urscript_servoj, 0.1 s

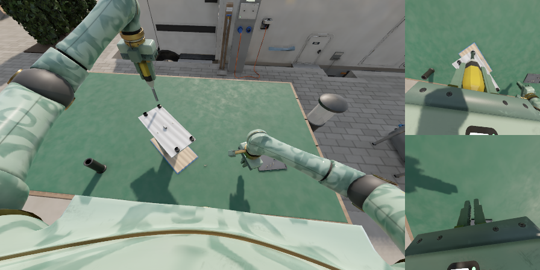R joints 40 36 -71 100 76 -99 -25, 372 -171 54, 1 -1 -100, 91 42 0, 9. L joints 80 30 -54 67 121 -141 84, 578 267 359, 1 0 -100, 1 -100 0, 33. Torso joints 414. Base. Head 5 57. Camera 112 7 678, 54 5 -84, 9 -100 0
servoj([0.6960, 0.6283, -1.2356, 1.7444, 1.3232, -1.7235, -0.4309]) # right
rq_move(235) # right
servoj([1.3878, 0.5202, -0.9507, 1.1679, 2.1136, -2.4666, 1.4691]) # left
rq_move(179) # left
set_torso([0.414])
set_base([0.000, 0.000, 0.0000])
set_head([0.0943, 0.9914])

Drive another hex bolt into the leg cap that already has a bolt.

servoj([0.6967, 0.5270, -1.2812, 1.7506, 1.3032, -1.7776, -0.3426]) # right
rq_move(233) # right
servoj([1.3893, 0.5219, -0.9514, 1.1711, 2.1171, -2.4676, 1.4721]) # left
rq_move(255) # left
